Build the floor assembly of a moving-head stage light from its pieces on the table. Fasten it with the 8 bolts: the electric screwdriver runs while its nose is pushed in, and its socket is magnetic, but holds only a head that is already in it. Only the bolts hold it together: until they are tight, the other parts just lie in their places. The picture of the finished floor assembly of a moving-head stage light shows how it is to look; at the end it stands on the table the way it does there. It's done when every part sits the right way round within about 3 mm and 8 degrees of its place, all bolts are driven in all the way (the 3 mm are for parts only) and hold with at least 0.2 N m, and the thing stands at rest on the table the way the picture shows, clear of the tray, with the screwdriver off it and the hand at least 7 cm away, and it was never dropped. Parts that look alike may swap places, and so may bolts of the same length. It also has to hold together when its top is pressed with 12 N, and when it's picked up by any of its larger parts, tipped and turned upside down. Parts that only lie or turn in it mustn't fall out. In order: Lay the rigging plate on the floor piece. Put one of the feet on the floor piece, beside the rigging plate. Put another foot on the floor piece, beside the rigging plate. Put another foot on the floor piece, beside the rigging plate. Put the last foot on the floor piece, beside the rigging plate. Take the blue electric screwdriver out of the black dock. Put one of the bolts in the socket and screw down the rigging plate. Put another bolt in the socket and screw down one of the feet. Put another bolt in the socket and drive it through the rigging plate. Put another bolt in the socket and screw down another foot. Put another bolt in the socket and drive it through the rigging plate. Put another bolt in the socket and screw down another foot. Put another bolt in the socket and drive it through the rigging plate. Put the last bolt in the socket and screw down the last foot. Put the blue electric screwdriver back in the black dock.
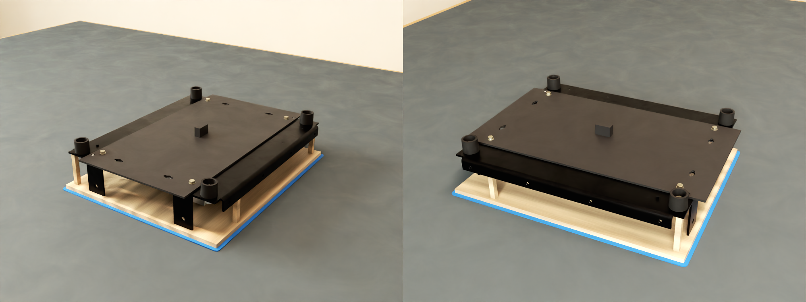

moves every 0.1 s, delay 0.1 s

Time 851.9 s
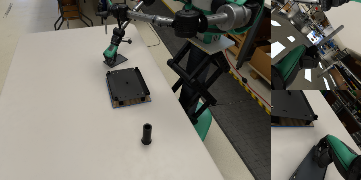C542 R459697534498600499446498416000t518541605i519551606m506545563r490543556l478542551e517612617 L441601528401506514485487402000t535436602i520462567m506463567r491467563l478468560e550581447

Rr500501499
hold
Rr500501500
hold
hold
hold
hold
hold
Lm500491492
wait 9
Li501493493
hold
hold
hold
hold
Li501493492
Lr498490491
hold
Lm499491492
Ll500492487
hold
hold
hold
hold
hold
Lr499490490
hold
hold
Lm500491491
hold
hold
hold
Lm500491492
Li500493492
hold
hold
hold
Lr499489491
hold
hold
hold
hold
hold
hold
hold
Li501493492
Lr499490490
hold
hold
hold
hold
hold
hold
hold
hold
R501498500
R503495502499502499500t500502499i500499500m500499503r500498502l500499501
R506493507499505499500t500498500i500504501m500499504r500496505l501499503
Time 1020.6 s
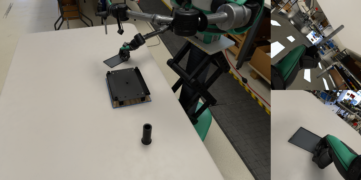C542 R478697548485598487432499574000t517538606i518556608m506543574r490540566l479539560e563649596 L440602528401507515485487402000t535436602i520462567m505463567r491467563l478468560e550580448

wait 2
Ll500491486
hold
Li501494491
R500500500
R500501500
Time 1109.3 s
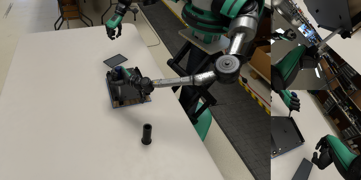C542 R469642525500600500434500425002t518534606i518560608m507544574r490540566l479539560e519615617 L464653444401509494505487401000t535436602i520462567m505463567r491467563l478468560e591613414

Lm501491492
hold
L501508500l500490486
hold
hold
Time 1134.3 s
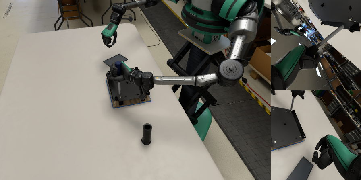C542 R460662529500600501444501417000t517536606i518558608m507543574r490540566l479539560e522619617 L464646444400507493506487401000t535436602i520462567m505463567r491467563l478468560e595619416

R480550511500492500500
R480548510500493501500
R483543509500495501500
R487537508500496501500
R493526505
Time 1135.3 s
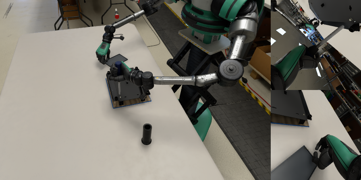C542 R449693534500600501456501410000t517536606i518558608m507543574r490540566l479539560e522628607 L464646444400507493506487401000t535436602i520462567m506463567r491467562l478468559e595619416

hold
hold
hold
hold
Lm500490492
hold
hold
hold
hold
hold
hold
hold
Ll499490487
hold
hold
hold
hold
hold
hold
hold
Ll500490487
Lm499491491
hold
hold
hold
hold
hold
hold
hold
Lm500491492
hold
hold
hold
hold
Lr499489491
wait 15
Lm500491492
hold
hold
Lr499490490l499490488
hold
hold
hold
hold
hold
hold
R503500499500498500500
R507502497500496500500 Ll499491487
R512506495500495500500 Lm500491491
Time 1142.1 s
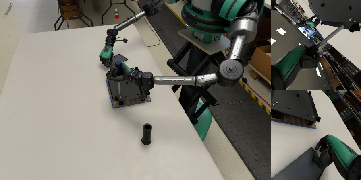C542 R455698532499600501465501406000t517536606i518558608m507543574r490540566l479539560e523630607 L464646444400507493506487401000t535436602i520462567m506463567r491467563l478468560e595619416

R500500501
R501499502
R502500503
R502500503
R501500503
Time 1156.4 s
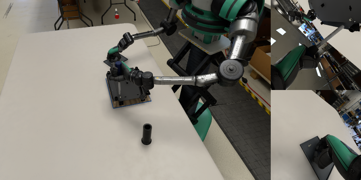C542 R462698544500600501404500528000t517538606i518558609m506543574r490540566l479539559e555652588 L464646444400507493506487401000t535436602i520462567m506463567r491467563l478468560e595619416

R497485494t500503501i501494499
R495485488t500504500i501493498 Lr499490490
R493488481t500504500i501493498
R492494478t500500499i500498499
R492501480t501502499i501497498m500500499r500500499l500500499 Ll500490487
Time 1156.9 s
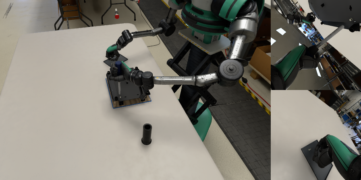C542 R459692537500600500404500528000t517541606i519553608m506543574r490540566l479539559e550652583 L465646444400507493506487401000t535436602i520462567m506463567r491467562l478468560e595619416

R495508487t501505497i501494496m500500497r500500497l500500497
R498512494l501500497
R501511499i501495497m500500497r500500497
R501507500m500500497r500500497l501501498
R501503501m500500497l500500498
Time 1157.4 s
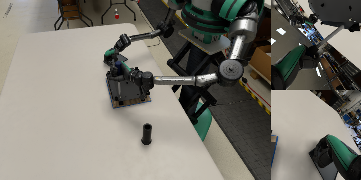C542 R458697534500600501404500528000t518541606i519552608m506543570r490540562l479539556e549652579 L464646444400507493506487401000t535436602i520462567m506463567r491467562l478468560e595619416

R501501502m500500497r500500497l500500498
R501500503m500500497r500500497l500500498
R502500504m500500497l500501498
R502500506m500500497r500501497l500501498
R502499507m500500497l500501498 Lm499491492
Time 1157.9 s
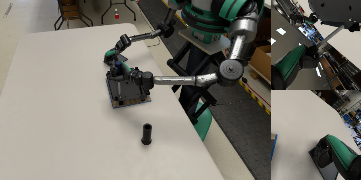C542 R458697536500600500404500528000t518541606i519551607m506543565r490540558l479540553e550652581 L464646444400507493506487401000t535436602i520462567m506463567r491467562l478468560e595619416

R502499507m500501498
R502500506r500501499l500501499
R502500506m500501499
R501499505m500501499r499502499
R501499504
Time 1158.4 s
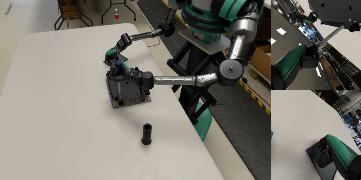C542 R459697539500600500404500528000t518541606i519551607m506545563r490542556l478541551e552652583 L464646444400507493506487401000t535436602i520462567m505463567r491467562l478468560e595619416

R501499503
R502499503t500501499i500500499m500499504r500499502l500500501
R502498505t500497500i499504500m500500507r500498506l501498506
R503495507t500496501i499506501m500499510r500498509l501498505 Lm500491492
R503493509l500499503
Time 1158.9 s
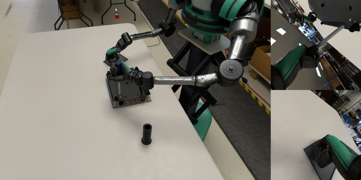C542 R459697540500600500404500528000t518540606i519553607m506544567r490541560l479540554e553652585 L464646444400507493506487401000t535436602i520462567m505463567r491467562l478468560e595619416

R503493510l500500502 Lr499490491
R503494510m500500502r500500502
R502496508t500499500
R501498505m500500501l500500502
hold
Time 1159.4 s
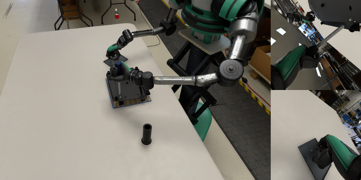C542 R461694545500600500404500528000t518537607i518557608m506544574r490540566l479540558e554651588 L465646444400507493506487401000t535436602i520462567m505463567r491467563l478468560e595619416

Li501493492l499490488
hold
Rl501499501
hold
Lr498490491
hold
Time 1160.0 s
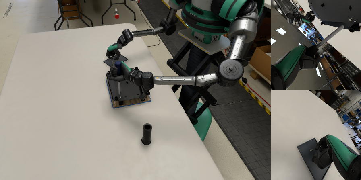C542 R461694545500600500404500528000t518537607i518557608m506544574r490540566l479539560e554651588 L464646444400507493506487401000t535436602i520462567m505463567r490467563l478468560e595619416

hold
Lm500491491
Ll500490487
hold
Lr499490490
hold
hold
hold
hold
hold
hold
hold
Ll499491487
Lr499490490
hold
hold
hold
hold
hold
Ll500490486
hold
hold
hold
Lr500489491
hold
hold
hold
Lr499490491
hold
Lr498490491
hold
Ll500490487
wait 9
Li500493492m500490492r499490490
hold
hold
hold
Ll499491487
Lm500491492
hold
hold
hold
hold
Li501493492
Ll500490487
hold
hold
Lm499491491
hold
hold
hold
hold
hold
hold
hold
Lr499489491
Lm500491492
hold
R500499500501500500500t500499500i500501500
R500499499503500499500
R499499497507500498500
R498499494512500497500
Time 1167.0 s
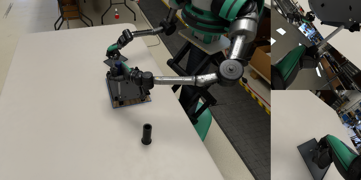C542 R461694545501600503404500528000t517536607i519558608m506544574r490540566l479539560e553652587 L465646444400507493506487401000t535436602i520462567m505463567r491467563l478468560e595619416

R498499492516500496500
R498502492516500496500
R499505494514500496500
R500507497
R500507499503500499500
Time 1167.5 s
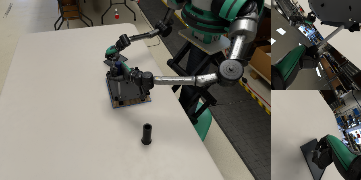C542 R460695542508596528404499528000t517536607i519558608m506544574r490540566l479539560e545651579 L464646444400507493506487401000t535436602i520462567m505463567r491467563l478468560e595619416

R500505500
hold
hold
Rt500503500i500497500
Rt500505500i500495500
Lr498490490
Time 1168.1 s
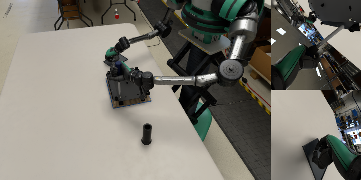C542 R460696542508595529404499528000t517539607i519555608m506544574r490540566l479539560e545651578 L464646444400507493506487401000t535436602i520462567m505463567r491467563l478468560e595619416

Rt500504500i501495500
Rt500503500
Rt500501498i500497498r500500499l500500499
Rt501503496i501496496m500500497r500500497l500500498
Rt501504496i501495496l501500497
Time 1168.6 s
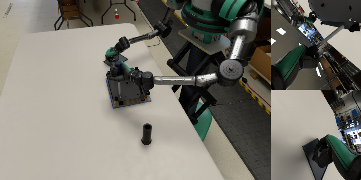C542 R460696542508595529404499528000t517540606i519553608m507544573r490540565l479539559e545651578 L464646444400507493506487401000t535436602i520462567m505463567r490467563l478468560e595619416

Rt501505497m500500497r500500497 Lr499490490
Rm500500497r500500497l501501497 Lm500491491
Rm500500497r500500497
Rm500500497r500500497l500500498
Rm500500497r500500497l500500498
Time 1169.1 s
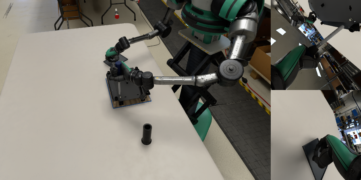C542 R460696542508595529404499528000t518540606i519553608m507544568r490540560l479539554e545651578 L464646444400507493506487401000t535436602i520462567m506463567r490467562l478468560e595619416

Rm500500497l500500498
Rm500500497r500501497l500501498
Rm500500497l500501498
hold
Rm500501498r500501499l500501499 Lr499489491
hold
Rr500501499l500501499
Rr500501499
Lm500491492
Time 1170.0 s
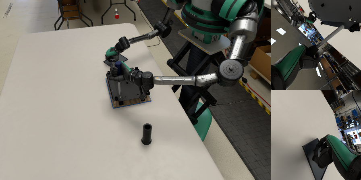C542 R460696542508595529404499528000t518540606i519553608m507545563r490543556l478542551e545651578 L464646444400507493506487401000t535436602i520462567m506463567r491467563l478468560e595619416

Rr499502499
hold
R501499501
R501498501498500500500
R501498501495500501500e503500508
R500499502492500503500 Li501494492
R500499503491500503500
R501499502490500503500
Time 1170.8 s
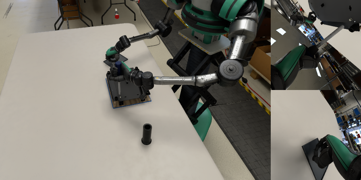C542 R460696543505598520404499528000t518540606i519553608m507545563r489543556l478542551e547651582 L464646444400507493506487401000t535436602i520462567m506463567r491467563l478468560e595619416

R501499501489500503500
R501500502488500504500
R501500503486500504500 Lr499490490
R501500503485500504500
R501500503485500505500
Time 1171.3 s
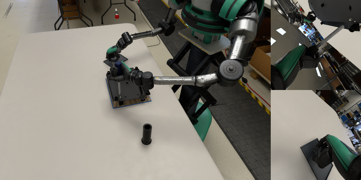C542 R460696543500600500404500528000t518540606i519553608m507545563r489543556l478542551e554652588 L464646444400507493506487401000t535436602i520462567m506463567r491467563l478468560e595619416

R501500503485500505500 Ll499490488
R501501503484500505500
R501501502484500505500
R501501502485500504500
R501501503486500504500
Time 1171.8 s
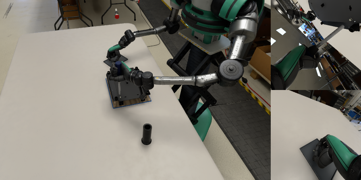C542 R460697543491595470404500527000t518540606i519553608m507545563r489543556l478542551e563651593 L465646444400507493506487401000t535436602i520462567m506463567r491467563l478468560e595619416

R501501503487500504500 Li501493492
R501501503488500504500
R501501502489500504500
R501501502490500503500 Ll500490487
R501501502491500503500
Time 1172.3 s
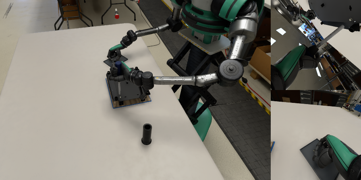C542 R460697543486586451404499527000t518540606i519553608m507545563r489543556l478542551e568649598 L465646444400507493506487401000t535436602i520462567m506463567r491467563l478468560e595619416

R500501502493500502500
R500501501496500501500
Rt500503499i500497499 Li500493492
Rt500501500i500499500 Lm499491492
Rt500499500i500501500
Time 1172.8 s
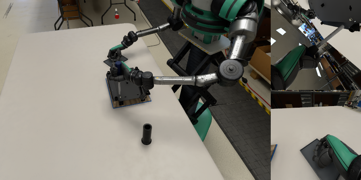C542 R460697543484582445404499527000t518540606i519553608m507545563r489543556l478542551e568648599 L464646444400507493506487401000t535436602i520462567m506463567r491467563l478468560e595619416

Rt500498500i500502500
Rt500497500i500503500
Rt500496500i499506500m500499503r500498502l500499502
Rm500499507r500499504l500499503
Rm500498507r500498507l501497504
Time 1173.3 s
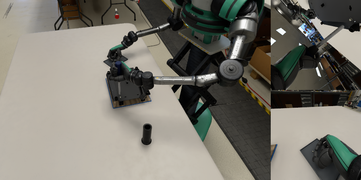C542 R460697543484582445404499527000t517537606i519557608m507544564r490542557l478541552e568648599 L464646444400507493506487401000t535436602i520462567m505463567r491467563l478468560e595619416

Rt500499500m500499507l501499505
Rm500500505r500499503 Ll499491487
R500498500501500500500t500501500i500499500r500500502l500500503 Lm500491491
R500496500503500499500t500501500r500500502 Li501493492
R501494501505500499500m499500501l500500502
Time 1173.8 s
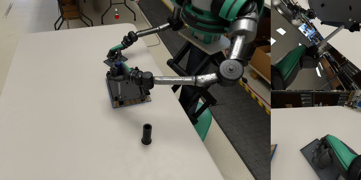C542 R460697543485583447404499527000t518536606i518559608m507543573r490541564l478539558e568648599 L464646444400507493506487401000t535436602i520462567m505463567r491467563l478468560e595619416

R502493505509500498500r500500502
R503494509513501497500 Lr499489491
R504495512517501496500e495499501
R505497513517500496500
R503498513516500497500r500499501
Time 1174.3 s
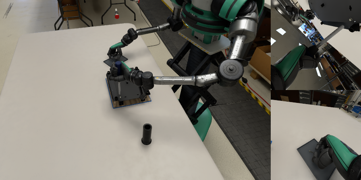C542 R462695548488593465404498528000t518536606i518559608m506543574r490541566l478539559e567648599 L465646444400507493506487401000t535436602i520462567m505463567r491467563l478468560e595618416

R503499510513500497500
R502499506509500498500 Ll500490487
R501500503505500499500
hold
Lm500491492
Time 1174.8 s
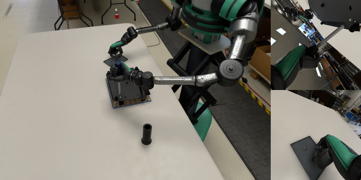C542 R463695553491598482404496528000t518536606i518559608m506543574r490540566l478539559e565648599 L464646444400507493506487401000t535436602i520462567m505463567r491467563l478468560e595619416

hold
hold
hold
hold
Lr498490490
hold
hold
Lr499490490l500491486
hold
hold
hold
hold
Lm500491491
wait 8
Ll500490487
hold
hold
Lr499489491
hold
hold
Lm500491492
hold
hold
hold
hold
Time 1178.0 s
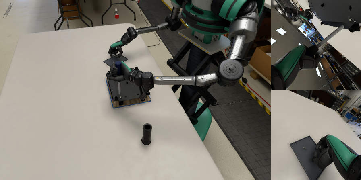C542 R463695553491598482404496528000t518536606i518559608m506543574r490540566l478539559e565648599 L464646444400507493506487401000t535436602i520462567m506463567r491467563l478468560e595618416

Ll499490487
hold
hold
hold
hold
Lm499491492
hold
hold
hold
Lr499490490
hold
hold
hold
hold
hold
Lm500491492
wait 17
Lm500491491
hold
hold
hold
Ll500490488
Lr499490491
hold
hold
hold
hold
hold
hold
Lm500491492r498490491
hold
hold
hold
hold
Ll499491487
hold
Lr499490490
hold
hold
hold
hold
hold
Ll500490487
hold
Lr499490491
hold
hold
hold
R500501495500499500500
R498503489
R496506483500498499500
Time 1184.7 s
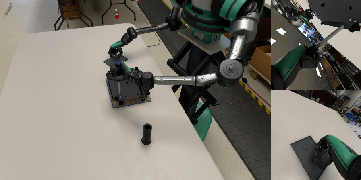C542 R462696550491598481404497527000t518536606i518559608m506543574r490540566l478539559e564649597 L465646444400507493506487401000t535436602i520462567m506463567r491467563l478468560e595618416

R495509479
R496511483500499500500
R499510491 Lr500490490l500491486
R500506499
R501504500t500499501 Lm499491491
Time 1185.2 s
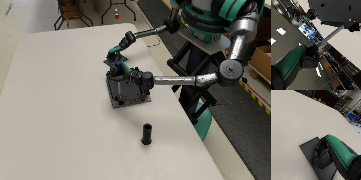C542 R461699544492598481403497525000t517537605i518558608m506543574r490540566l478539559e561650593 L465645444400507493506487401000t535436602i520462567m506463567r491467563l478468560e595618416

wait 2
Rt500498502
Lr499490491
Rt500497502
Rt500503502i500495501
Rt500503501 Lm500491491r498490490
hold
Rt500503501i501495500
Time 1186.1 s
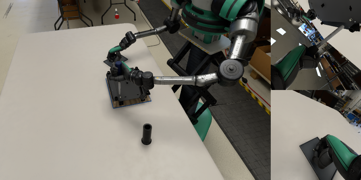C542 R461699544492598481403497525000t518539606i519555608m506543574r490540566l478539559e561650593 L465645444400507493506487401000t535436602i520462567m505463567r491467562l478468559e595619416

hold
Rt500499501i500499500
R501503500t500500499i500499498r500500499
R501502500t500502498i500496497m500500498r500500497l501500498
R501500501t501503498i501495497m501500497 Lm500491492
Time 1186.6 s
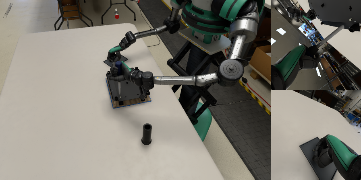C542 R461699544492598481403497525000t518540605i519553607m506543573r490540565l478539559e561650593 L465646444400507493506487401000t535436602i520462567m505463567r490467562l478468559e595619416

R501498501r500500497l501501497 Lr499489491
R501495501m500500497r500500497
R500491500m500500497l500500498 Ll500490487
R500492500t500504498m500500497r500500497l500500498
Rm500500497l500500498
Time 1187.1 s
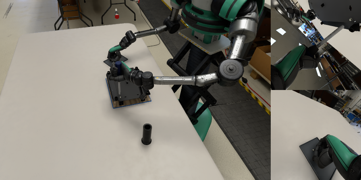C542 R461697544492598481403497525000t518540605i519552607m507543569r490540561l479540555e561650593 L465645444400507493506487401000t535436602i520462567m506463567r491467563l478468560e595618416

Rm500500497r500501497l500501498
Rm500500497r500501497l500501498
Rm500500497l500501498
Rm500501498r500501498l500501498
Rm500501498
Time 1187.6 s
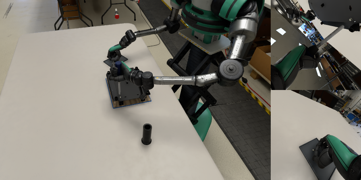C542 R461697544492598481403497525000t518540605i519552607m507544563r490541557l478542551e561650593 L464646444400507493506487401000t535436602i520462567m506463567r491467563l478468560e595618416

Rm500501499r500501499 Ll499490487
Rm500501499r500501499
hold
Rr500501499
Rr500501499
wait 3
Lr499490490
R501499501 L500498501
R501497501 L500493504
R500494500499499500500 L498488509
R500491499498499500500 L495484518500501499500
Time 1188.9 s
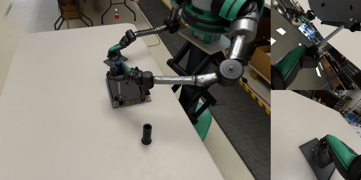C542 R461695544492598481403497525000t518540605i519552607m507545563r490543556l478542551e561650594 L464643445400507493506487401000t535436602i520462567m506463567r491467562l478468560e594617415

R500489499496499499500 L492482528500502499500
R499488498494498499500 L490477538
R498487497491498499500 L489476544500502500500
R499485497490497499500 L488476547500503500500
R499483496488497499500 L488478546500503499500
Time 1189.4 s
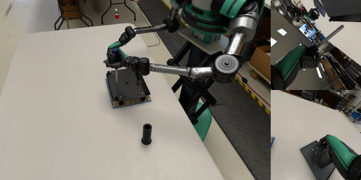C542 R461690543494595471403501522000t518540605i519552607m507545563r490543556l478542551e561649596 L459634462400506496503487401000t535436602i520462567m506463567r491467562l478468560e585611416

R499483496487496499500 L488477546500504499500
R499483496485496499500 L488476547500504499500
R499482496484495499500e498494515 L488475547500504499500i500493492
R498482497483495499500 L488475547500504499500
R498484497482495499500 L488477547500504499500
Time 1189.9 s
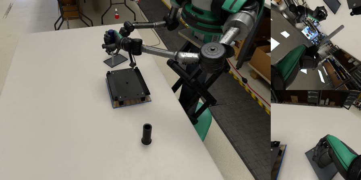C542 R460680539500584445401508512000t518540605i519552607m507545563r490543556l478542551e560647602 L452621489400507503496487401000t535436602i520462567m506463567r491467562l478468560e570599422

R497486496482495498500 L488477547500504500500
R497486496482495498500 L489477546500504500500
R497486497482495499500 L489477545500504499500
R498487497482495499500 L489477545500504499500
R499488496482495498500 L489478544500504499500
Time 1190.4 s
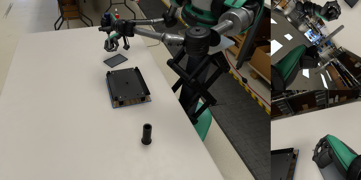C542 R459673536507565424401513501000t518540605i519552607m507545563r490543556l478542551e558645606 L446610511401507510489487401000t535436602i520462567m506463567r491467562l478468560e557588435

R499488496482495498500 L490480539500503500500
R499488496482495498500t501504498 L492483531500502500500i501493492
R498488495482495499500 L495487522
R498487495482495499500 L496491513500501499500
R498487494482495499500 L498496505
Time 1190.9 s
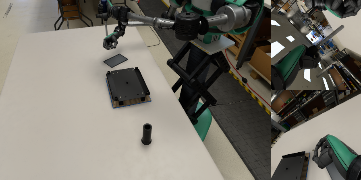C542 R459666533517537409402514487000t518540605i519552607m507545563r490543556l478542551e556646602 L441602528401507514486487402000t535436602i520462567m506463567r491467562l478468560e550582447

R498487494482495498500 Lr499490491
R498487494482495498500 L501499500
R498486495482495499500i500496498 L501499500
R498485494482496499500
R498484493483496498500
